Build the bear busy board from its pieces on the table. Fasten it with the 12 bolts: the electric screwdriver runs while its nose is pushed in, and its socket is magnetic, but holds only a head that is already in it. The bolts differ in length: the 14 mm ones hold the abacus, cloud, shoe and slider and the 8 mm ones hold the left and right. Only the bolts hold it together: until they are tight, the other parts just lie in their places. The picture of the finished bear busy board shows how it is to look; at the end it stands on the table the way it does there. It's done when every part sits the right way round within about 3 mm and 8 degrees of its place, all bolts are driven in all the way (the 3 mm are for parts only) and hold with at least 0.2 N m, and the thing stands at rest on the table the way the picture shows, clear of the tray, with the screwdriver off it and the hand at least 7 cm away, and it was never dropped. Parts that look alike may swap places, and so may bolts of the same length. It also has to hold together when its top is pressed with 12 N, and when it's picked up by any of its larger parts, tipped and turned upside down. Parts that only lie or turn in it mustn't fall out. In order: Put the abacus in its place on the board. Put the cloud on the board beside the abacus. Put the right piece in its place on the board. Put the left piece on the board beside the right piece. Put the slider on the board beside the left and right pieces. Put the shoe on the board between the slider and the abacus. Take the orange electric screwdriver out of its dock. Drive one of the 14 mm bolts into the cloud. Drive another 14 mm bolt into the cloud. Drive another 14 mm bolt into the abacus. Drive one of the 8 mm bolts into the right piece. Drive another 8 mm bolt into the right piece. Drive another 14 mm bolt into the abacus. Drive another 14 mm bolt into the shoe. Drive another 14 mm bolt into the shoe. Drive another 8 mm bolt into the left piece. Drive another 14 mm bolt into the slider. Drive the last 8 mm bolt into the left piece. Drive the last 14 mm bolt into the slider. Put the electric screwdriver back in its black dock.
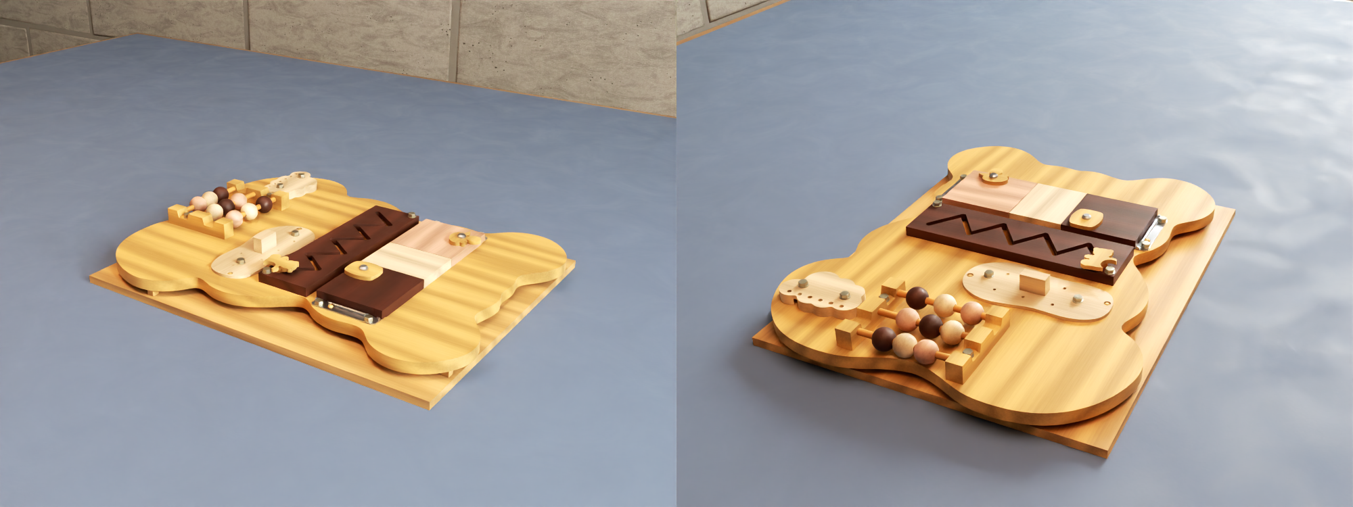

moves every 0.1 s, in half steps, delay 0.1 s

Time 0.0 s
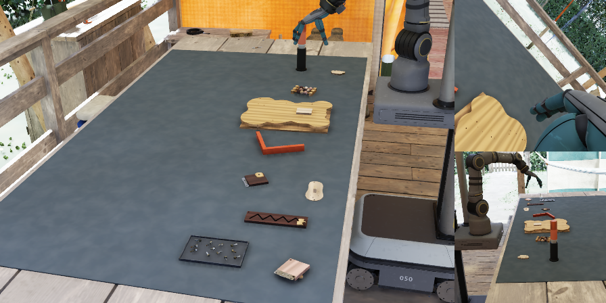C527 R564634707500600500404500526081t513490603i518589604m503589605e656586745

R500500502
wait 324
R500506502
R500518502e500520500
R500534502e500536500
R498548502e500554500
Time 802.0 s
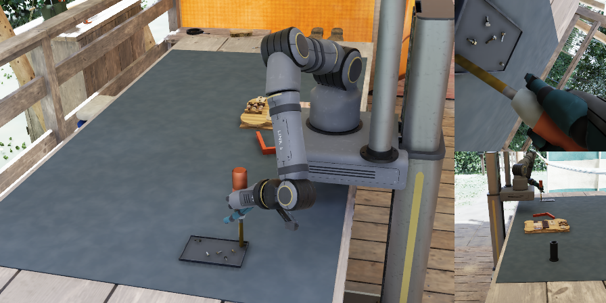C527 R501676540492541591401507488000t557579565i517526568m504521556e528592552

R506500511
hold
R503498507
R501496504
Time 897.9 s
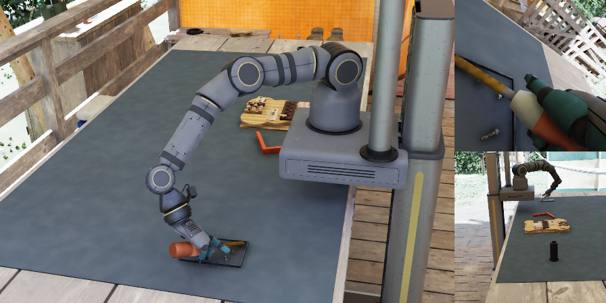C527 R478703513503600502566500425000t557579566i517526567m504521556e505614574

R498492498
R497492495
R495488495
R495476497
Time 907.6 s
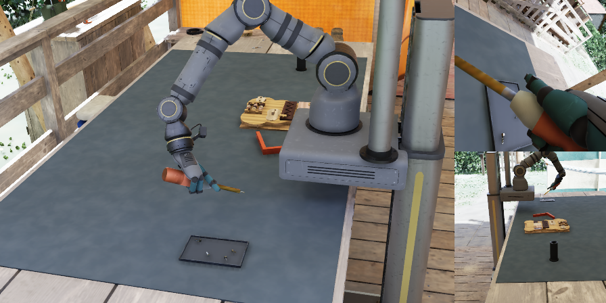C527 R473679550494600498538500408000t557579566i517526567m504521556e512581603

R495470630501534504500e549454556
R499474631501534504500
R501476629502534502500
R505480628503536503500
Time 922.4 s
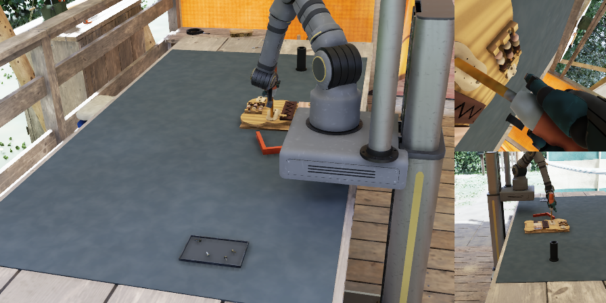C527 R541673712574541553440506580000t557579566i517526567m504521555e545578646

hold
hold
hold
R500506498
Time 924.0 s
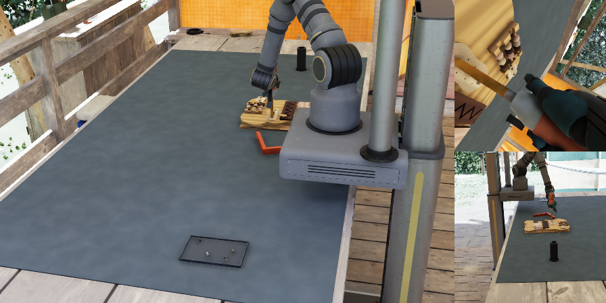C527 R540673712574541553440506580000t557579566i517526567m504521556e545578647

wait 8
R500500500500496500500
R500498500
R500494500500496498500
R498494500
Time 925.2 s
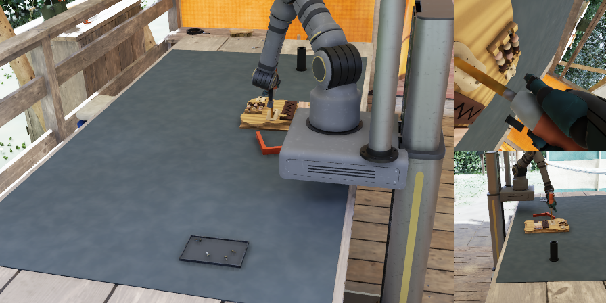C527 R541673712573541554439506579000t557579566i517526567m504521556e545578646

R498492500
R498488500
R500486500
R500488498
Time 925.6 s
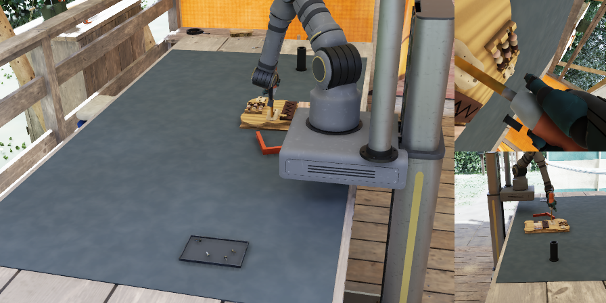C527 R540671712574540555438506578000t557579566i517526567m504521556e545577646

R500490500
R498490500
R498494500
hold
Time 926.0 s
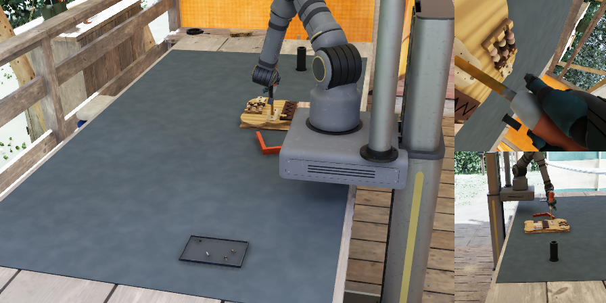C527 R540670712574540555438506578000t557579566i517526567m504521556e546575645

hold
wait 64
R497486495497496503500
R495468487494492507500
R491458478491486512500
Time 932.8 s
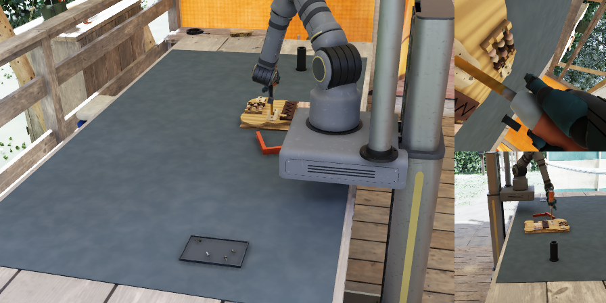C527 R540668712572541556437506577000t557579566i517526567m504521556e546575644

R487464466486480517500
R480474459479474520500
R475480456475472523500
R471484455471472522500
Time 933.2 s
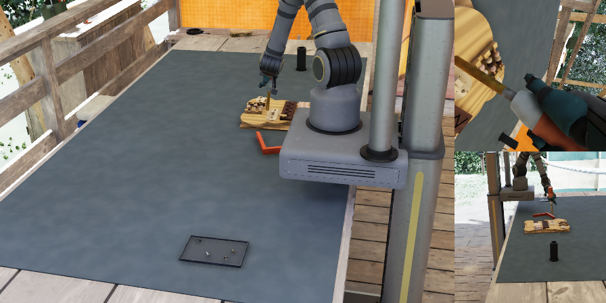C527 R537663706560553560427506568000t557579566i517526567m504521556e551566636

R470488457469472520500
R466492458466474517500
R462496459464474517500
R458502456462476514500
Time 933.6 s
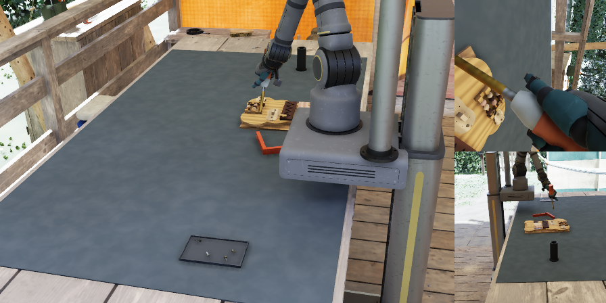C527 R531662698542570557416508553000t557579566i517526567m504521556e557559626

R458508456461478512500
R455512453459478510500
R453514453458478507500
R450516448458478503500
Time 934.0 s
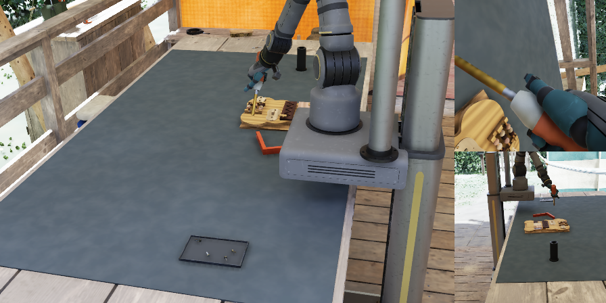C527 R523664690530585543408513538000t557579566i517526567m504521556e560557623

R447520444459478501500
R444522439459476499500
R441522432460476496500
R439520423461474492500e464512517
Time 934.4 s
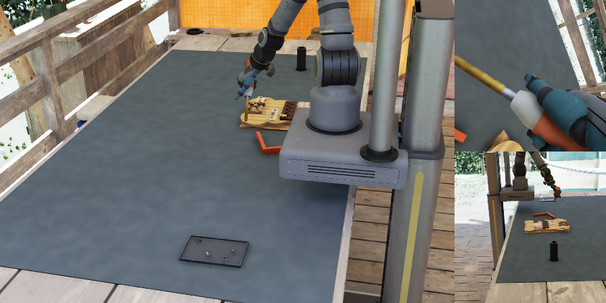C527 R514668679525594525404520520000t557579566i517526567m504521556e561558626

R434522414464474488500
R434520406469472483500
R435520400474472480500
R437516394480470477500
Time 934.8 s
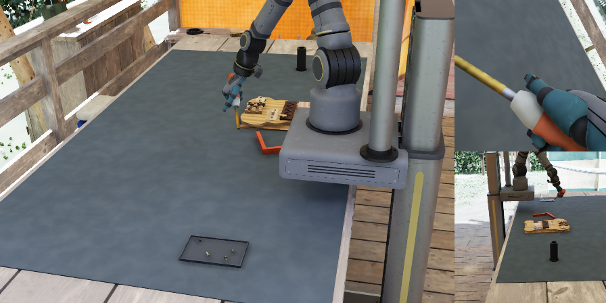C527 R502672662530595509405531499000t557579566i517526567m504521556e554561629

R438514389487470475500
R442508381496470472500
R444502378504470472500
R452496373513472476500
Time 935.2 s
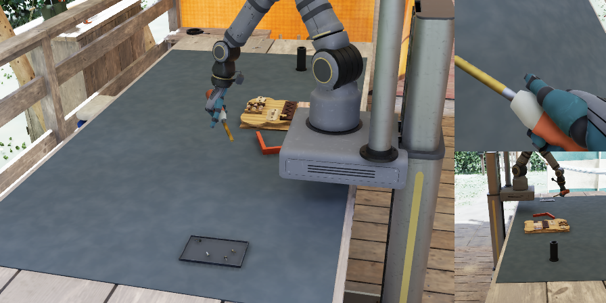C527 R492675642544589509413545479000t557579566i517526567m504521556e542563625

R456492372521474478500
R462488371528476482500
R468484371532476484500
R475480370537478491500e477504417
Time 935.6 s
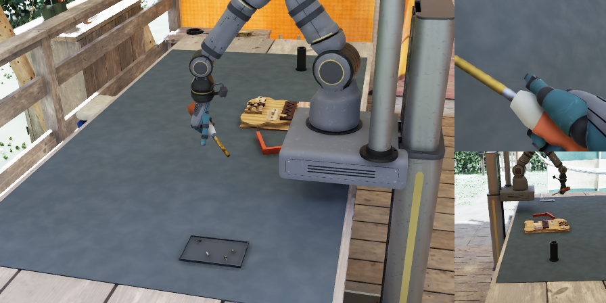C527 R484673620553579529425561473000t557579566i517526567m504521556e532563612

R481478369540482496500
R487478370540484503500
R491478369541486507500
R499480371541486511500
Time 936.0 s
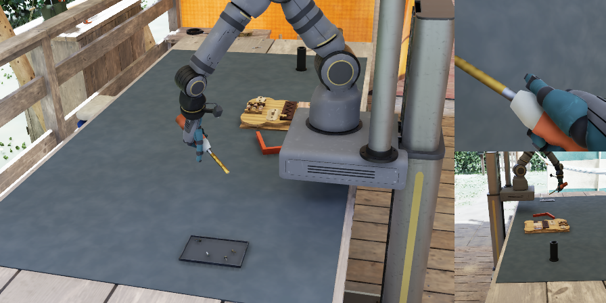C527 R481669597551567554430568481000t557579566i517526567m504521556e528564597

R505480372539486517500
R512482376539488521500
R518482379535488526500
R524486380533490529500
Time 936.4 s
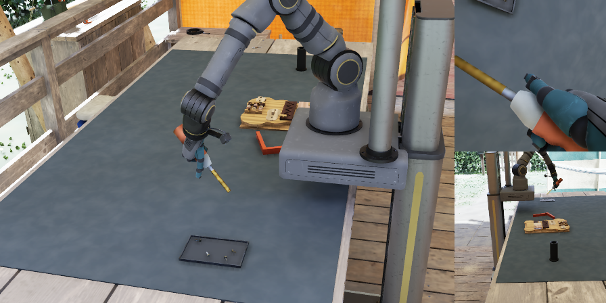C527 R481666574539555574424565492000t557579566i517526567m504521556e527568581

R528490381530488533500
R533496382527488535500
R538502388523488538500
R545508395518488539500
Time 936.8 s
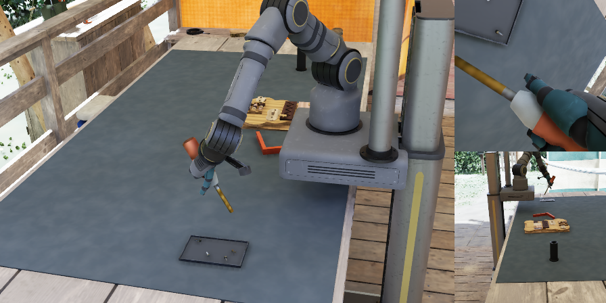C527 R486664553523546586413549497000t557579566i517526567m504521556e529575565

R548514400514488540500
R549518406512488541500
R549520412507488542500
R545524424504488540500
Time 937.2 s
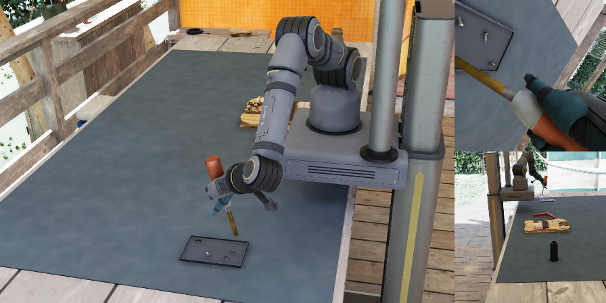C527 R494667534505541591403525494000t558579566i517526567m504521556e536585551

R538526437501488533500
R525522458501492523500
R512512480499496512500
hold
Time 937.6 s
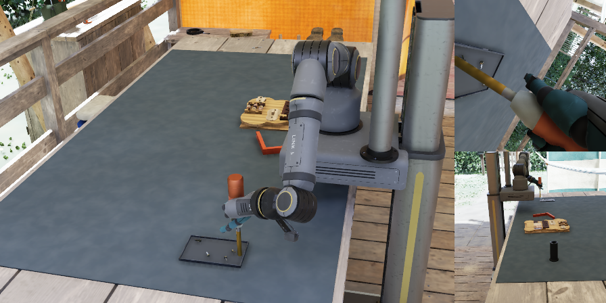C527 R499671523492539592401506489000t558579566i517526567m504521556e543595542

hold
R499498504
hold
hold
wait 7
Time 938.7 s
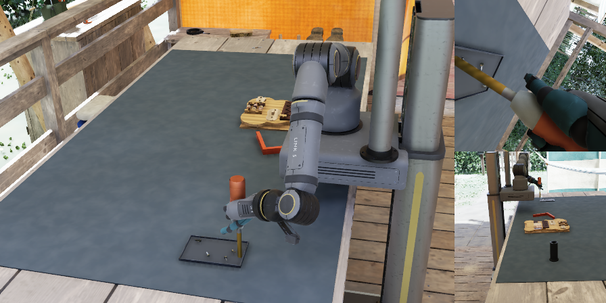C527 R500671523491539592401506488000t558579566i517526567m504521556e544596541

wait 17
R494500519498500500500
R484504544
R477506560
R477510560
R482512545
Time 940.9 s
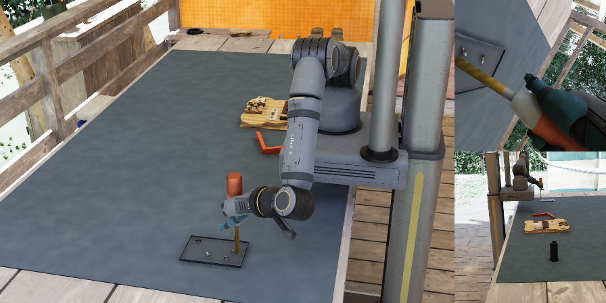C527 R498672529491539592401506488000t558579566i517526567m504521556e542593543

R491512525498500500500
R496512509
R500510502
R500508500
